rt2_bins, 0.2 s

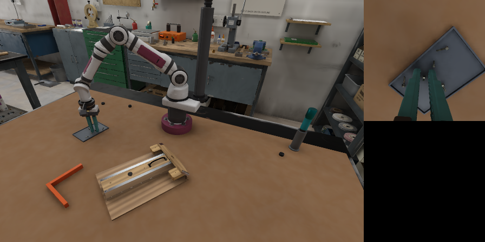R 238 -358 16, -2 -1 -100, 50 -86 0, 13. Camera 785 337 599, -78 -30 -55, -39 92 4

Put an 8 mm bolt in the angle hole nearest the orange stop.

0 128 128 128 128 128 128 230
